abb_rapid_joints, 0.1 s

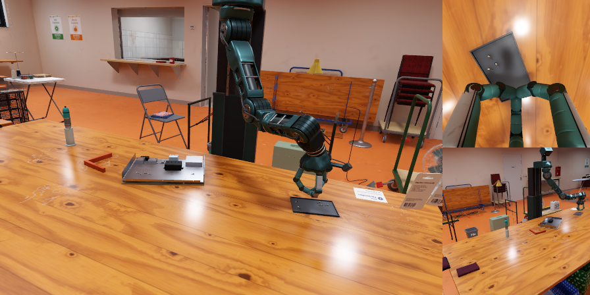R joints -36 31 67 40 -99 91, 414 334 56, 2 1 -100, 67 -75 1, 0, tips 0 -8 136, 7 4 136, -7 4 136. Torso joints 686. Base. Camera 1263 180 494, -93 -17 -34, -19 98 5
MoveAbsJ [-36.5,30.9,67.1,40.2,-98.8,90.5], vmax, fine, tool0;
g_MoveTo 0.0;
Set_thumb [0.0,-7.8,135.7];
Set_index [6.9,4.0,136.4];
Set_middle [-7.3,4.2,135.9];
Set_torso [685.8];
Set_base [0.0,0.0,0.0];

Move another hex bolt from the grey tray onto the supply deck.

MoveAbsJ [-36.5,32.1,67.2,40.5,-100.6,92.1], vmax, fine, tool0;
Set_thumb [0.0,-5.7,134.0];
Set_index [2.1,1.1,132.7];
Set_middle [-2.8,1.5,133.0];
